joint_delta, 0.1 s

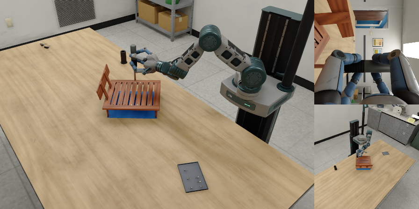R joints -34 84 46 106 46 -54 84, 457 -478 999, 25 -97 0, -68 -17 71, 42, tips 0 -31 156, 32 0 156, 0 30 156, -30 0 156. Torso joints 549. Base. Camera 1289 658 1746, -52 -60 -61, -75 66 0

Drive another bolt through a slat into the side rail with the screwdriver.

R503498487509490502492485t498527486i475488488m488472485r540490474 B500500500
